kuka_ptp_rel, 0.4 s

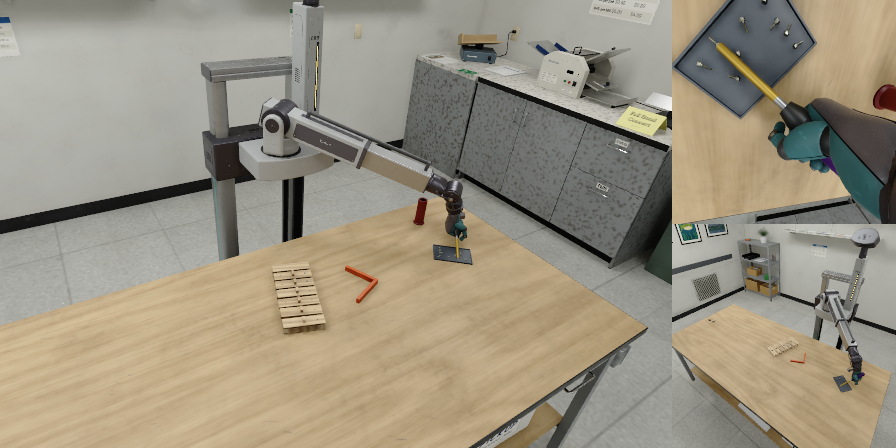R joints -43 75 240 16 -61 163, 598 571 788, 37 74 -57, -44 -39 -81, 0, tips 36 64 102, 19 31 73, 5 29 74, -8 26 68, -19 28 68. Torso joints 675. Base. Camera 1591 -749 1815, -69 47 -55, 53 85 6

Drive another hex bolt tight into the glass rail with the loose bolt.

PTP_REL {A1 0.36, A2 0.02, A3 0.5, A4 0.09, A5 -0.11, A6 -0.38}
SET_thumb({thumb_x -2.6, thumb_y 3.1, thumb_z -1.3})
SET_index({index_x -0.6, index_y 1.0, index_z -0.1})
SET_little({little_x -2.0, little_y 0.1, little_z 1.1})
